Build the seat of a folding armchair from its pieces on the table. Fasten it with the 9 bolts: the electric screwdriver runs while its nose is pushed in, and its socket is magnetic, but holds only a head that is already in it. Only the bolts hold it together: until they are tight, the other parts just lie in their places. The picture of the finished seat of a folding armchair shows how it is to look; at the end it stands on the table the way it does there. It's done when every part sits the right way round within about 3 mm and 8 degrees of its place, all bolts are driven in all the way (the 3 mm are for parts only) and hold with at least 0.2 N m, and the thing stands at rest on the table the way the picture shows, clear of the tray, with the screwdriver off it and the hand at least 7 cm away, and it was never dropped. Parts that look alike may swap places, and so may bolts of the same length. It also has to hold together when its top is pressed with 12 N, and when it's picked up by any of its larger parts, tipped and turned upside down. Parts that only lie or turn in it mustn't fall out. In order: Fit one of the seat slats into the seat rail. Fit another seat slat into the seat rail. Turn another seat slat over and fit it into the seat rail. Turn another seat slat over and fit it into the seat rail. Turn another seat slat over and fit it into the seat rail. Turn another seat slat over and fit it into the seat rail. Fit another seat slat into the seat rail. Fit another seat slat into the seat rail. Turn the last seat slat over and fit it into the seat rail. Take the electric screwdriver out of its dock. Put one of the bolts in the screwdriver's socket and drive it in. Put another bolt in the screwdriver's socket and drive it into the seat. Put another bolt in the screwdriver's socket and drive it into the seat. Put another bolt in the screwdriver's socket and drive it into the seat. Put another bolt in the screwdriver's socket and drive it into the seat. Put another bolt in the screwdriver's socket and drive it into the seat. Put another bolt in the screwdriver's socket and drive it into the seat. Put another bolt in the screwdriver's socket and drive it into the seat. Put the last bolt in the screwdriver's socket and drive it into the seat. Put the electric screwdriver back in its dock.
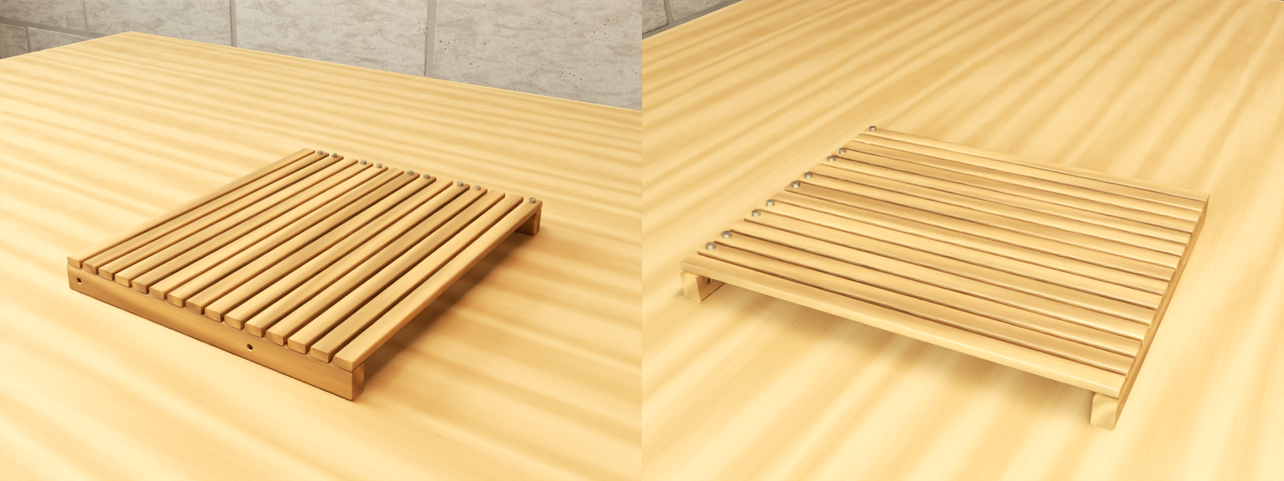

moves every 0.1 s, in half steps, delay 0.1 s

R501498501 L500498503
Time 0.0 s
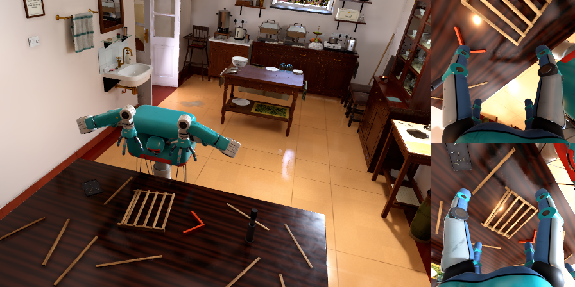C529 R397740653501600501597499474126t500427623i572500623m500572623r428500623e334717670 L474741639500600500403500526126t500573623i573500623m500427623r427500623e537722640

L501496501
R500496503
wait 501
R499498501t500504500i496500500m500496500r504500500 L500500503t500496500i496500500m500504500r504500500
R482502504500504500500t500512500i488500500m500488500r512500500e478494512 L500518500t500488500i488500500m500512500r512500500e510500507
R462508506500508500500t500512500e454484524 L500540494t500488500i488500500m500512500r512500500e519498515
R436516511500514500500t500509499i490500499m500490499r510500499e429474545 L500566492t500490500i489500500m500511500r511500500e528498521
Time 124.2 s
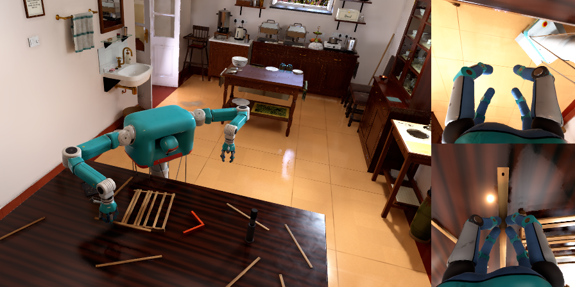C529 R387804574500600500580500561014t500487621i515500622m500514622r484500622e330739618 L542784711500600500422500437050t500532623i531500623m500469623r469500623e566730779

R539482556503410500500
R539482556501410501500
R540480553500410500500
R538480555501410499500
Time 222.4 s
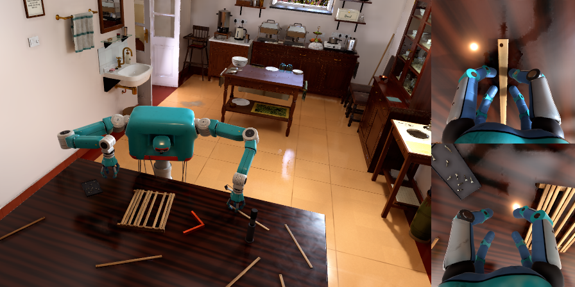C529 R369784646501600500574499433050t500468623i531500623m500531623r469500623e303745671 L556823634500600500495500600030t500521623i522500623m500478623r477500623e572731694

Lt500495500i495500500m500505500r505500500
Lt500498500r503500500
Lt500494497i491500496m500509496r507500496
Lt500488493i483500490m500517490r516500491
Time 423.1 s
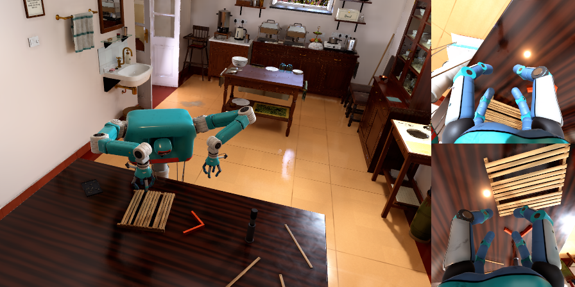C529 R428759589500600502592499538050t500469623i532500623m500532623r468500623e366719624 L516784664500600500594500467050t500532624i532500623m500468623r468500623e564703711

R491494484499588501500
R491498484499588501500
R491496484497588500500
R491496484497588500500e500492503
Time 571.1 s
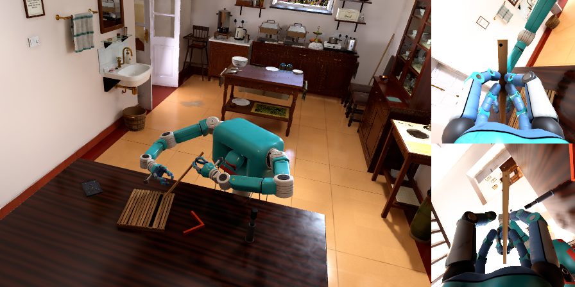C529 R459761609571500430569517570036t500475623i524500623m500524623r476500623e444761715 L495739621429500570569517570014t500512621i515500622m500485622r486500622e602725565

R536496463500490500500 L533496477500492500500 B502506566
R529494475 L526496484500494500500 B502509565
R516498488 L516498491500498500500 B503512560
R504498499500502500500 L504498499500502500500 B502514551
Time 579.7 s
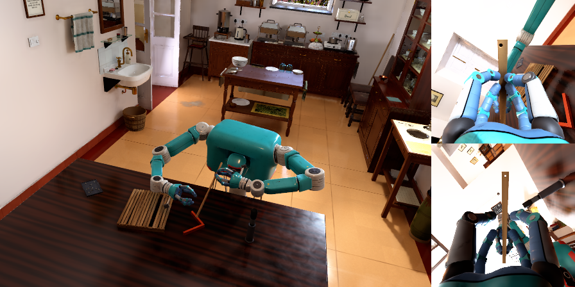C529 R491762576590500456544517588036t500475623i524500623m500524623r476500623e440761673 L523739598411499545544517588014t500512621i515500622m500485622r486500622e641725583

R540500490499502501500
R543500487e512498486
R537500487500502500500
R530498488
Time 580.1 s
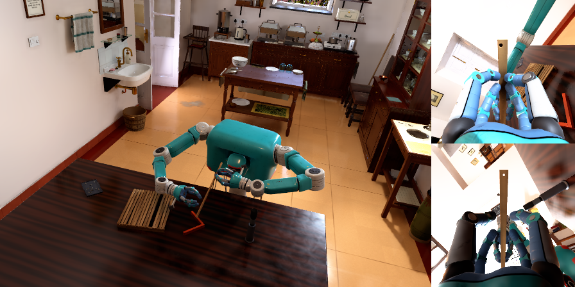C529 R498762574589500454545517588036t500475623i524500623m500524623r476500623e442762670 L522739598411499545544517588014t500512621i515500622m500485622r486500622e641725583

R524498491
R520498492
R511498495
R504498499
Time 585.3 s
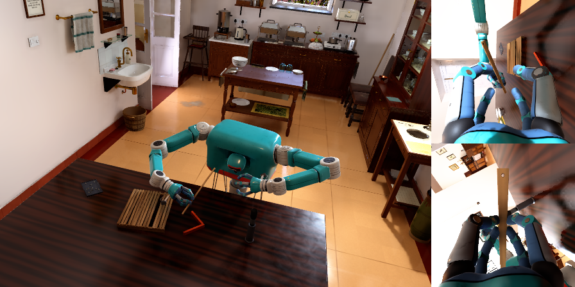C529 R489768578586527456535533588016t500485622i514500621m500514621r485500621e436751674 L550749593416533543554558561050t500531623i532500623m500469623r469500623e662714595

R441526528499486551500t500515491 L544532511441528487500
R441526528499484551500 L543532514442532486500
R443526529501482551500 L543532514445534486500
R444526528503480550500 L544530511447536484500
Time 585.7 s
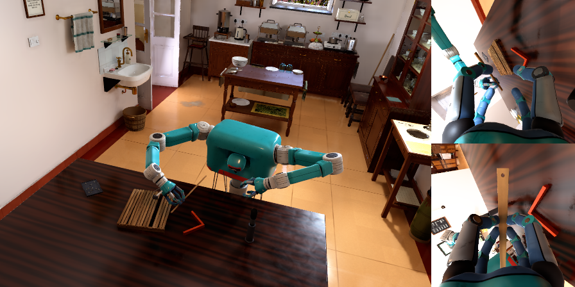C529 R474777585571561464508545589016t500485621i514500621m500514621r485500621e433741677 L561758596430561536569571513050t500531623i532500623m500469623r469500623e666710600

R444526528504478548500 L542530510451538483500
R444526528504476548500 L542532513454542480500
R443526527507476548500 L543532514455544479500
R444526525510474546500 L543532514458546479500
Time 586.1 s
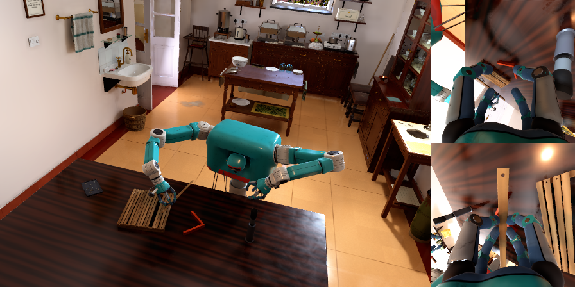C529 R461784591549584475477540589016t500485621i514500621m500514621r485500621e433735677 L570766598448581527574558466050t500531623i532500623m500469623r469500623e667708602

R443528527511474544500 L542532513461548479500e492488500
R443528527513474543500i480500488 L542532513464550476500
R444526525514472541500 L543532514467552474500
R451522521515474536500e512486486 L542532515471552472500
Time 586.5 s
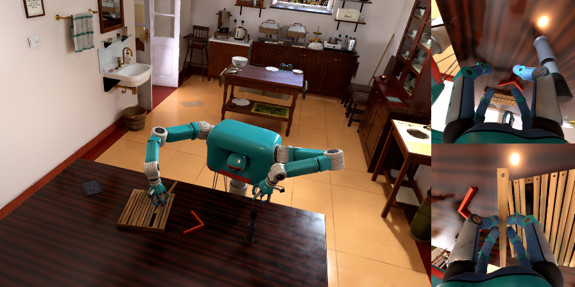C529 R448791597522597490449520584016t500485621i514500621m500514621r485500621e435731674 L580774600470594515561531427050t500531623i532500623m500469623r469500623e666706602

R464514517512482527500 L541530514477550472500e476492487
R476508512507488519500 L534526512481544474500
R488504508 L527520511486534480500
L517510506490522487500
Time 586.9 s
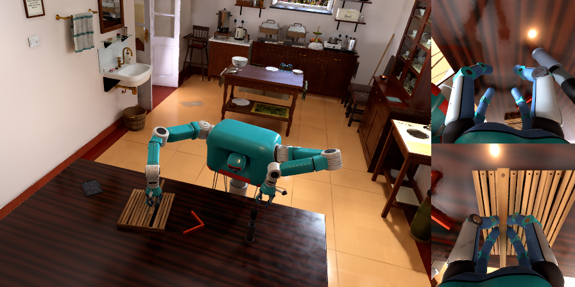C529 R439796600501600500435501576016t500485621i514500621m500514621r485500621e437730672 L589782603494600504534506406050t500531623i532500623m500469623r469500623e661705599

L510506505496510493500
hold
R501498501 L501496501500500500500
hold
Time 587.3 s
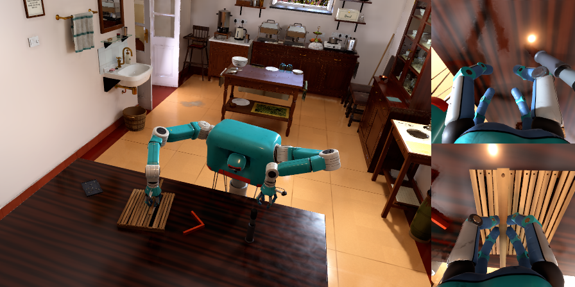C529 R438796600501600500435501576016t500485621i514500621m500514621r485500621e437730672 L591784603500600500524500403050t500531623i532500623m500469623r469500623e659705598

hold
hold
hold
hold
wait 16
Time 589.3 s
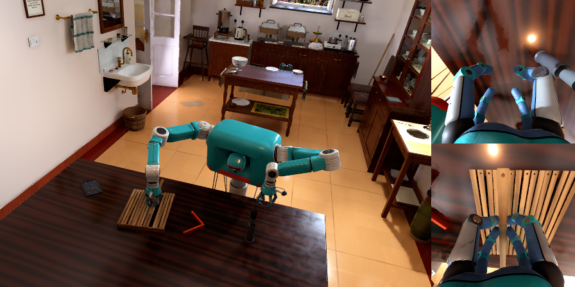C529 R438796601501600500435501576016t500485621i514500621m500514621r485500621e437730672 L592784603500600500524500403050t500531623i532500623m500469623r469500623e659705598

hold
hold
hold
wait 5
Ri480501488m501480488r521501487
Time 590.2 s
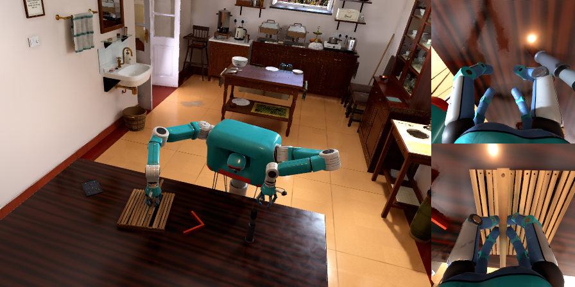C529 R438796601501600500435501576016t500485621i514500621m500514621r485500621e437730672 L592784603500600500524500403050t500531623i532500623m500469623r469500623e659705598

Ri480501488m501480488r521501487
Ri480501488m501480488r521501487
Ri480501488m501480488r521501487
Ri480501488m501480488r521501487
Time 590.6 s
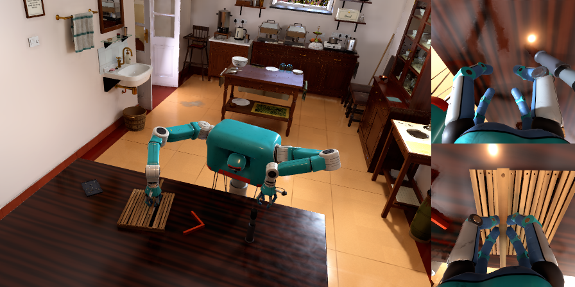C529 R438796601501600500435501576016t500485621i514500621m500514621r485500621e437730672 L592784603500600500524500403050t500531623i532500623m500469623r469500623e659705598

Ri480501488m501480488r521501487
Ri480501488m501480488r521501487
Ri480501488m501480488r521501487
Ri480501488m501480488r521501487
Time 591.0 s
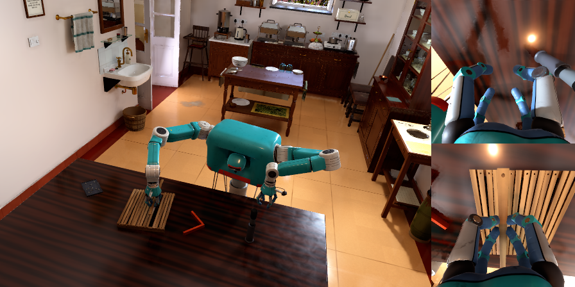C529 R438796601501600500435501576016t500485621i514500621m500514621r485500621e437730672 L592784603500600500524500403050t500531623i532500623m500469623r469500623e659705598

Ri480501488m501480488r521501487
Ri480501488m501480488r521501487
Ri480501488m501480488r521501487
Ri480501488m501480488r521501487
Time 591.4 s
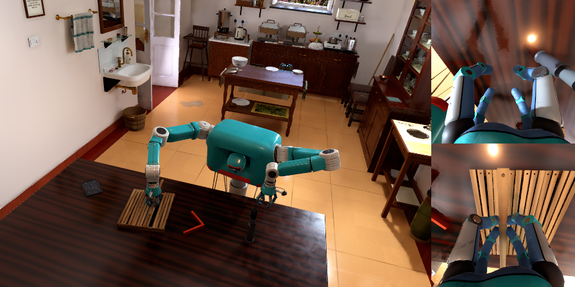C529 R438796601501600500435501576016t500485621i514500621m500514621r485500621e437730672 L592784603500600500524500403050t500531623i532500623m500469623r469500623e659705598

Ri480501488m501480488r521501487
Ri480501488m501480488r521501487
Ri480501488m501480488r521501487
Ri480501488m501480488r521501487
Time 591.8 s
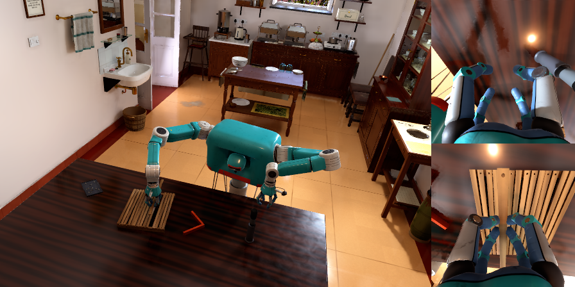C529 R438796601501600500435501576016t500485621i514500621m500514621r485500621e437730672 L592784603500600500524500403050t500531623i532500623m500469623r469500623e659705598

Ri480501488m501480488r521501487
R501500501t500513492i482501490m501482490r519501489
R500518503499500501500t500510494i487501493m501486493r515501492
R500538503494500503500t500508496i490501495m501490495r512501494
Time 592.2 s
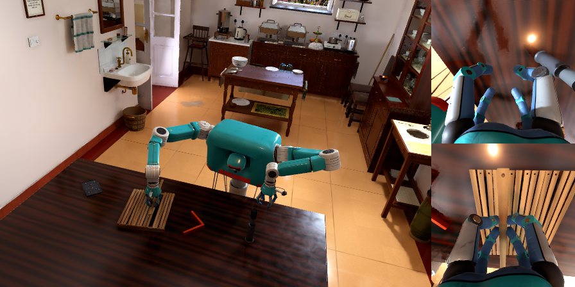C529 R438797600501600499435501576016t500485621i515500622m500515621r485500621e437730672 L592784603500600500524500403050t500531623i532500623m500469623r469500623e659705598

R501554501490500501500t500507497i492501497m501492496r509501496e491518508
R501558501489502503500t500505498i493501498m501493497r508501497 Le499498501
R501548501i494501498m501494497r507501497
R500532500496500501500t500505498i495501498m501495498r506501497
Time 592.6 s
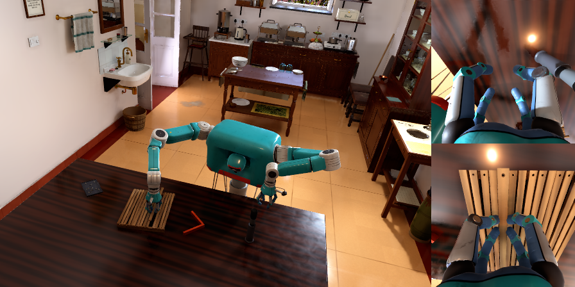C529 R438808601499600494435504576018t500484622i515500622m500515622r484500622e435734674 L592784603500600500524500403050t500531623i532500623m500469623r469500623e660705598

R500528500t500504498i495501498m501495498r506501497
R501520499i496501498m501496498r505501498
Ri496501498m501496498r505501498
R501500501t500503498i496501498m501496498r504501498
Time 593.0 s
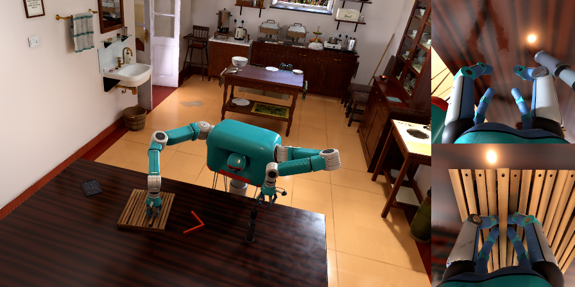C529 R438815600499600492435505576019t500484622i516500622m500516622r484500622e435738673 L592784603500600500524500403050t500531623i532500623m500469623r469500623e659704598

Ri496501498m501496498r504501498
Rt500503499i497501499m501496499r504501499
Ri497501499m501496499r504501499
Ri497501499m501496499r504501499
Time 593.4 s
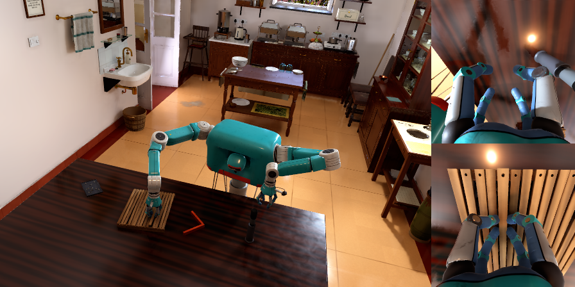C529 R438815600499600492435505576019t500484622i516500622m500516622r483500622e436738673 L592784603500600500524500403050t500531623i532500623m500469623r469500623e659704598

Ri497501498m501496498r504501498
Ri496501499m501496498r504501498
Ri497501499m501496498r504501498
Ri497501499m501496499r504501499
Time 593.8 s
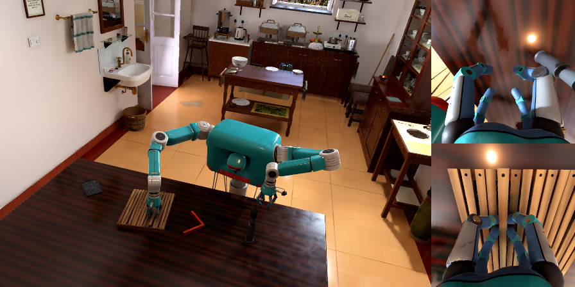C529 R438815600499600492435505576019t500484622i516500623m500516622r484500622e436738673 L592784603500600500524500403050t500531623i532500623m500469623r469500623e659704598

Ri496501498m501496498r504501498
Ri496501498m501496498r504501498
Ri497501498m501496498r504501498
Ri497501499m501496499r504501499
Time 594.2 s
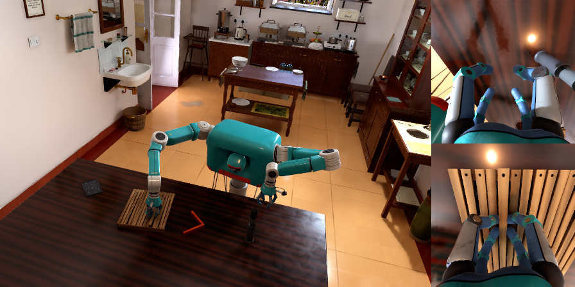C529 R438815600499600492435505576019t500484622i516500622m500516622r483500622e436738673 L592784603500600500524500403050t500531623i532500623m500469623r469500623e659704598

Ri497501499m501496499r504501499
Ri497501499m501496499r504501499
Ri496501498m501496498r504501498
Ri496501498m501496498r504501498
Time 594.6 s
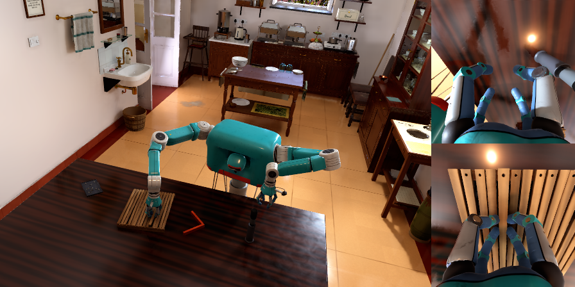C529 R438815600499600492435505576019t500484622i516500622m500516622r483500623e436738673 L592784603500600500524500403050t500531623i532500623m500469623r469500623e659704598

Ri496501499m501496498r504501498
Ri497501499m501496498r504501498
Ri496501499m501496498r504501498
Ri496501498m502496498r504501498
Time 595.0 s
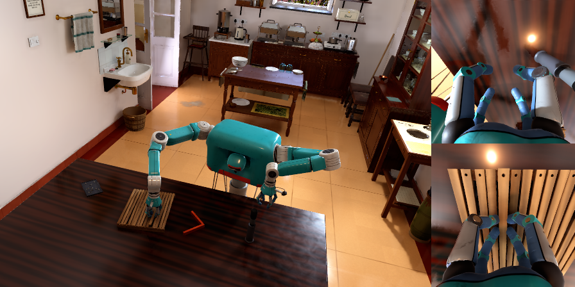C529 R438815600499600492435505576019t500484622i516500623m500516622r484500622e436738673 L592784603500600500524500403050t500531623i532500623m500469623r469500623e659704598

Ri496501498m502496498r504501498
Ri496501499m502496499r504501499
Ri497501499m502496498r504501499
Ri496501499m502496498r504501499
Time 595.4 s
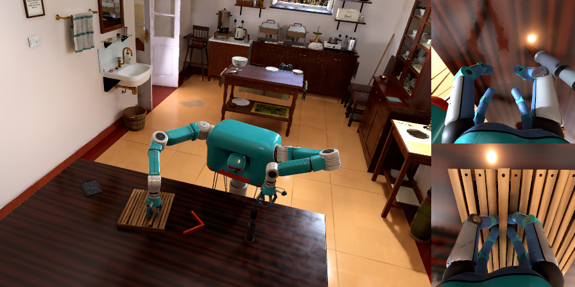C529 R438815600499600492435505576019t500484622i516500623m500516622r483500622e436738673 L592784603500600500524500403050t500531623i532500623m500469623r469500623e659704598

Ri496501498m502496498r504501498
Ri496501498m502496498r504501498
Ri496502498m502496498r504502498
Ri496502499m502496499r503502499
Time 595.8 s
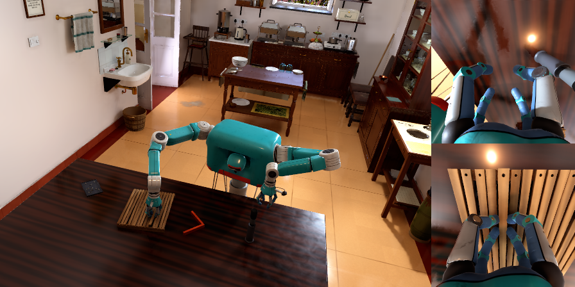C529 R438815600499600492435505576019t500484622i516500623m500516622r483500622e436738673 L592784603500600500524500403050t500531623i532500623m500469623r469500623e659704598

Ri497502499m502496499r503502499
Ri496502499m502496499r503502499
Rt500502499i496502498m502496498r504502498
Ri496502498m502496498r504502499
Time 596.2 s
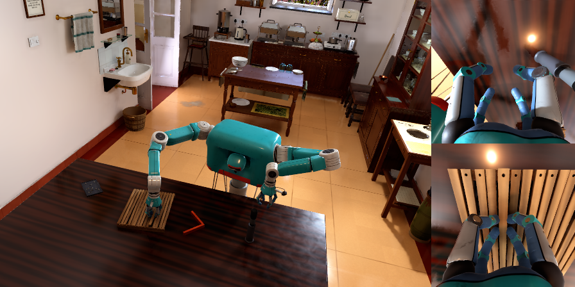C529 R438815600499600492435505576019t500484622i516500623m500516622r483500622e436738673 L592784603500600500524500403050t500531623i532500623m500469623r469500623e659704598

Ri496502498m502496498r503502499
Ri496502499m502496498r503502499
Ri496502498m502496498r504502498
Ri496502498m502496498r504502498
Ri496502498m502496498r503502498
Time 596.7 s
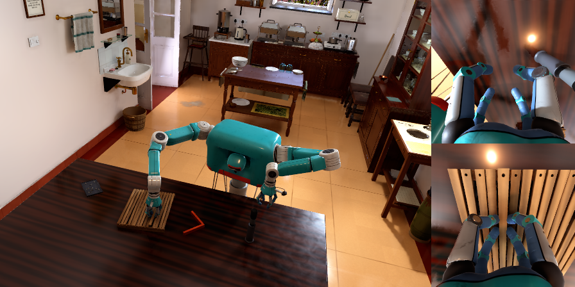C529 R438815600499600492435505576019t500483622i516500623m500516622r483500623e436738673 L592784603500600500524500403050t500531623i532500623m500469623r469500623e659704598

Ri497502499m502496498r503502499
Ri496502499m502496498r503502499
R501496499i496502499m502496499r504502499
Ri496502498m502496498r504502498
Ri496502498m502495498r504502498
R501496501i496502499m502495498r504502499
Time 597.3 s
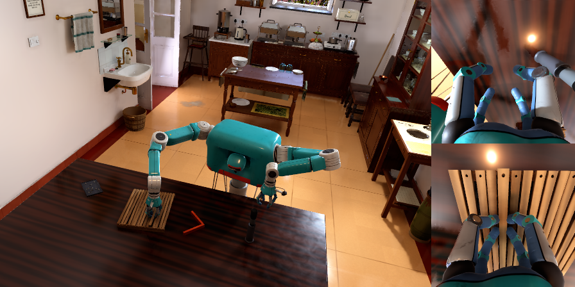C529 R438815600499600492435505576019t500483622i516500623m500516622r483500622e436738673 L592784603500600500524500403050t500531623i532500623m500469623r469500623e659704598

R501498504i497502499m502496498r503502499
Ri496502498m502496498r504502499
R501498504i495502498m502496498r504502498
R503496503i495502498m502496499r503502499
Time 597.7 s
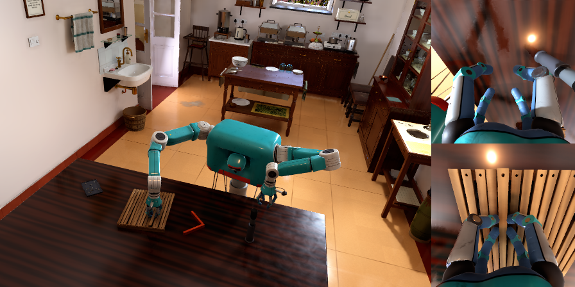C529 R438816600499600492435505576019t500483622i516500623m500516622r483500623e436738673 L592784603500600500524500403050t500531623i532500623m500469623r469500623e659704598

R504498502i496502498m502496498r503502498
R503498500i496502498m502496498r503502499
R500496500i495502498m502496498r503502499
R497494500i495502498m502496498r503502499
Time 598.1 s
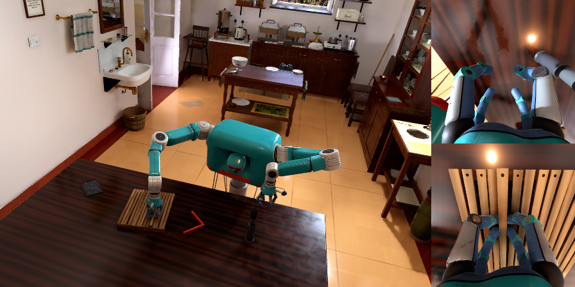C529 R439816600499600492435505576019t500483622i516500622m500516622r483500622e436738673 L592784603500600500524500403050t500531623i532500623m500469623r469500623e659704598

R497496500i496502498m502496498r504502498
R496496501i496502499m502496499r504502499
R497496503i497502499m502496499r504502499
R498496504i497502499m502495498r504502499
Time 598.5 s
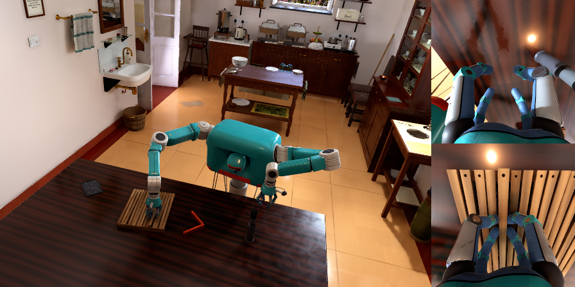C529 R438816600499600492435505576019t500483622i516500623m500516622r483500623e436739673 L592784603500600500524500403050t500531623i532500623m500469623r469500623e659704598

Ri495502498m502495498r504502498
Ri495502498m502496498r504502498
Ri495502498m502496498r503502498
Ri496502498m502496498r503502499
Ri496502498m502496498r503502499
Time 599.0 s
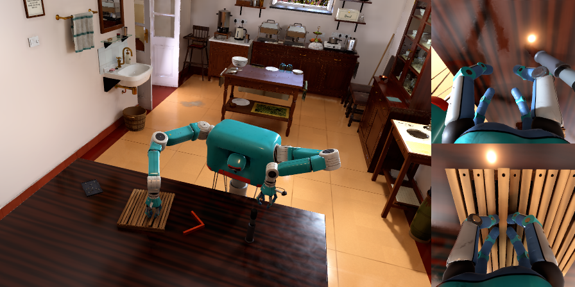C529 R438816600499600492435505576019t500483622i516500623m500516622r483500622e436739673 L592784603500600500524500403050t500531623i532500623m500469623r469500623e659704598

Ri496502498m502496498r504502499
Ri496501498m502496498r504501498
Ri496501498m502496498r504501498
Ri496501498m502496498r504501498
Ri496501499m502496499r503501499
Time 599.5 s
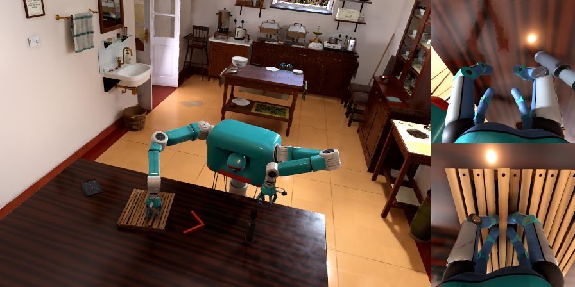C529 R438816600499600492435505576019t500483622i516500622m500516622r483500622e436739673 L592784603500600500524500403050t500531623i532500623m500469623r469500623e659704598

Ri496501499m502496499r503501499
Ri495501498m502496498r504501499
Ri495501498m502496498r504501499
Ri495501498m502496498r504501499
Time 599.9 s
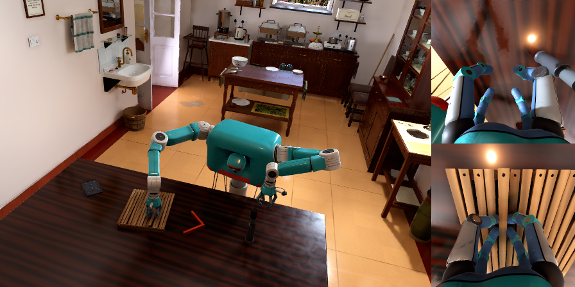C529 R438816600499600492435505576019t500483622i516500623m500516622r483500622e436739673 L592784603500600500524500403050t500531623i532500623m500469623r469500623e659704598

Ri496501498m502496498r504501498
Ri496501498m502496498r504501498
Ri496501498m502496498r504501498
Ri496501498m502496499r504501499
Ri496501499m502496499r504501499
Ri496501498m502496498r504501498
Ri495501498m502496498r504501498
Ri495501498m502496498r504501498
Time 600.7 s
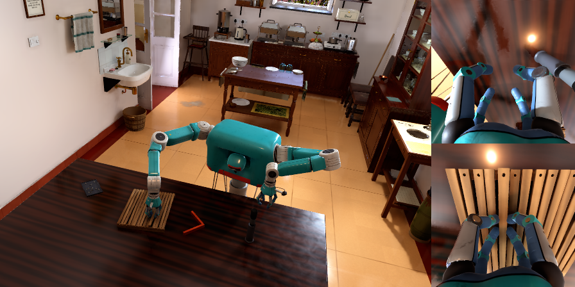C529 R438816600499600492435505576019t500483622i516500622m500516622r483500622e436739673 L592784603500600500524500403050t500531623i532500623m500469623r469500623e659704598

Ri496501499m502496499r504501499
Ri496501499m502496499r504501499
Ri495501498m502496498r504501498
Ri495501497m502496498r504501498
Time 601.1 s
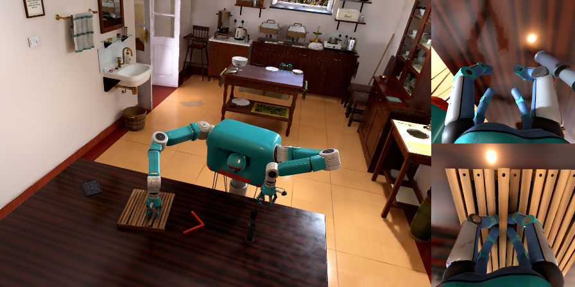C529 R438816600499600492435505576019t500483622i516500623m500516622r483500623e436739673 L592784603500600500524500403050t500531623i532500623m500469623r469500623e659704598

Ri495501497m502496498r504501498
Ri496501498m502496498r504501498
Ri496501499m502496499r504501499
Ri496501499m502496499r504501499
